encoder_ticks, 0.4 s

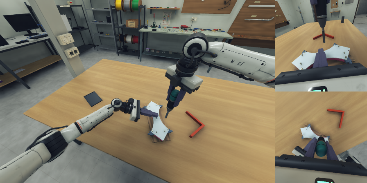R joints 90 41 -79 105 -88 100 124, 447 -174 227, 1 -1 -100, -86 -50 0, 36. L joints 41 17 -60 70 -69 49 -81, 472 -117 60, -3 -93 -36, -100 3 0, 0. Torso joints 365. Base. Head 0 44. Camera 152 0 578, 72 0 -69, 0 -100 0
3069,2514,1147,3239,1044,3190,3455,36,2512,2240,1364,2840,1263,2609,1129,0,365,0,0,2048,2047,2548

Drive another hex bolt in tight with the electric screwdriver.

3042,2578,1149,3389,1051,3176,3539,0,2512,2240,1359,2838,1257,2607,1132,0,365,0,0,2048,2047,2548
